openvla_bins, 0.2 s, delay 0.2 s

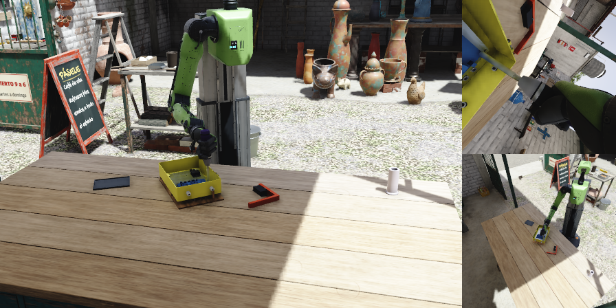R -116 -1 1749, -33 43 -84, 94 14 -30, 0, tips 37 65 102, 19 35 73, 6 33 71, -9 29 66. Base. Camera 1590, -3 -93 -37

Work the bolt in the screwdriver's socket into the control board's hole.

128 128 128 128 128 128 0 128 128 128 128 127 128 128 128 128 128 128 128 128 128 128
